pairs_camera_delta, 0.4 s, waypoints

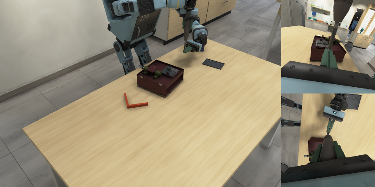R 309 -443 1620, 1 79 62, 96 16 -22, 36. L 318 -303 1740, -71 50 -49, -70 -45 56, 2. Base. Camera 1768, 0 -78 -62

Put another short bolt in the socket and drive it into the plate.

R: position x=-1 y=+7 z=+6 grip=-36 | L: position x=+0 y=+0 z=+0 grip=-1 | base forward=+0 left=+0 turn_left=+0.0
